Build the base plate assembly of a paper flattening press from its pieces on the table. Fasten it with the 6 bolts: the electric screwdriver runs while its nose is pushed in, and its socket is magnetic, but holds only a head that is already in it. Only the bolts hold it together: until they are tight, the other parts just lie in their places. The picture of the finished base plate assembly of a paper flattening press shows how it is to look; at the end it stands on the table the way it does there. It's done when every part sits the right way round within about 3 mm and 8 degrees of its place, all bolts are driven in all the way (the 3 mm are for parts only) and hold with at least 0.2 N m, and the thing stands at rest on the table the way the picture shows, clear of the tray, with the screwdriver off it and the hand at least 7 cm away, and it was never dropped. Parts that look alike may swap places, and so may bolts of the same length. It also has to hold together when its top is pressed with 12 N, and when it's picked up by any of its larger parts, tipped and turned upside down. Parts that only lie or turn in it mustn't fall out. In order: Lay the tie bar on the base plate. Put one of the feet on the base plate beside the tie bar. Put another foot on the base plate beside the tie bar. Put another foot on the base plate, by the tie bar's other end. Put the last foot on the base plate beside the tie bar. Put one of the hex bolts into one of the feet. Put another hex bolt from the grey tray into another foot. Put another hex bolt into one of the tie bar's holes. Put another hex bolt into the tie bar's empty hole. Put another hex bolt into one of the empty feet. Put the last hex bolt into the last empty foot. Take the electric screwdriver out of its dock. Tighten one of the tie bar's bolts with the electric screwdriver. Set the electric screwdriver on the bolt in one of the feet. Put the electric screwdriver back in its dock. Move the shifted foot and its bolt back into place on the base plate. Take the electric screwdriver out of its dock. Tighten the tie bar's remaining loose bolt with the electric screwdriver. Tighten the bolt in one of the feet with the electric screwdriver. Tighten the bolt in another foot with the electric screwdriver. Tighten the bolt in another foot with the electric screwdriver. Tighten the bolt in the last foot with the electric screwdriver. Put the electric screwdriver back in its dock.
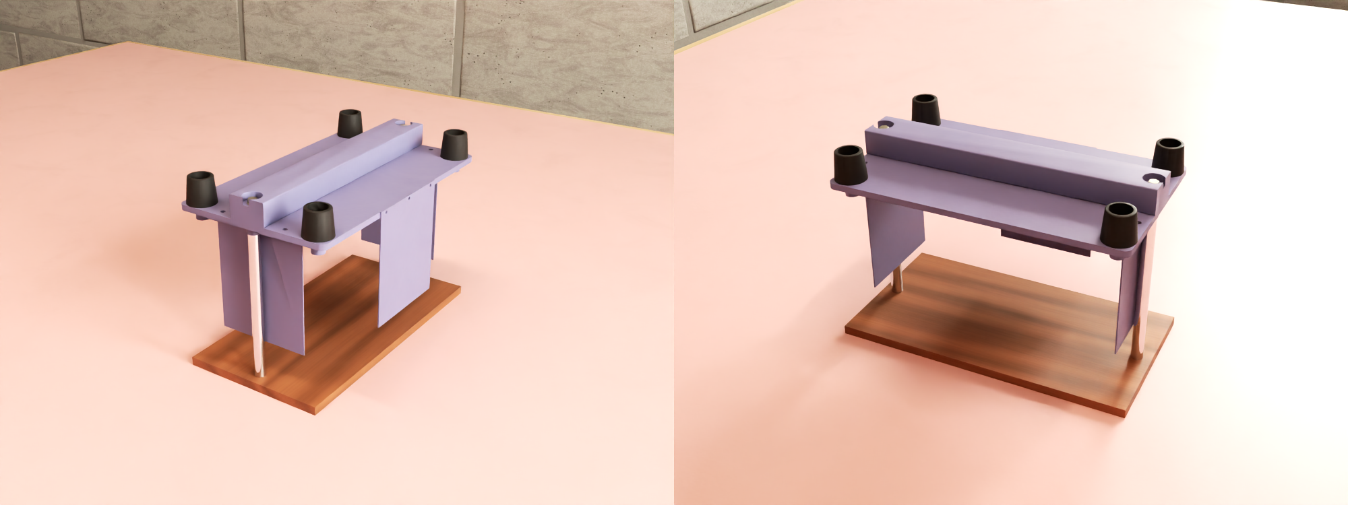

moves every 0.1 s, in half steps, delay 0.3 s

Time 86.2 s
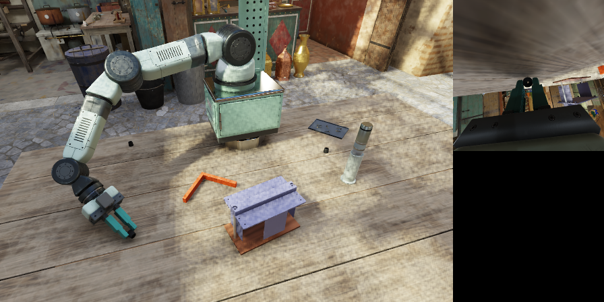C536 R433646359568558456554500584019e424564443

R500506500
R500506500
R500506500
R500500500
hold
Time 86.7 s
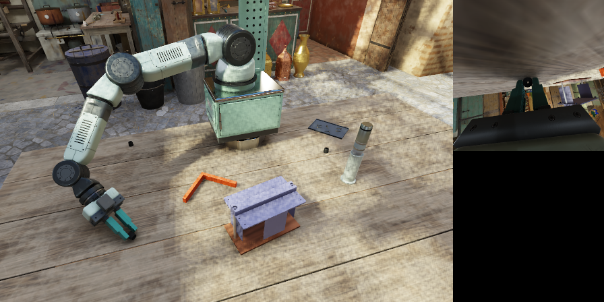C536 R433647358568558456554500584019e425565442

hold
hold
hold
hold
R500500500500500500508
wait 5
